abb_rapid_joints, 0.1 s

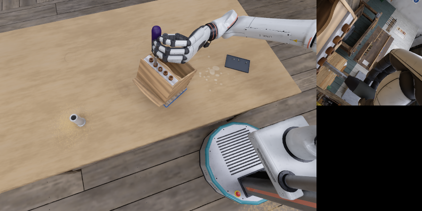R joints -26 31 87 73 85 126, 613 552 335, 51 86 -2, -86 51 -4, 30, tips 21 38 176, 30 89 178, 5 89 177, -18 87 173, -39 88 155. Torso joints 415. Base. Camera 198 706 838, 32 -14 -94, -32 -95 3
MoveAbsJ [-26.1,31.1,86.8,72.9,85.0,125.5], vmax, fine, tool0;
g_MoveTo 29.7;
Set_thumb [21.2,37.9,176.3];
Set_index [30.2,89.2,178.1];
Set_middle [5.1,88.6,176.9];
Set_ring [-17.9,87.3,172.7];
Set_little [-38.9,88.0,155.2];
Set_torso [415.0];
Set_base [0.0,0.0,0.0];

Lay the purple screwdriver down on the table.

MoveAbsJ [-26.2,31.2,86.9,72.8,84.9,125.6], vmax, fine, tool0;
g_MoveTo 15.2;
Set_thumb [23.9,66.0,168.3];
Set_index [29.1,75.0,173.8];
Set_middle [6.0,81.9,174.6];
Set_ring [-17.3,82.7,171.1];
Set_little [-38.6,88.1,155.2];
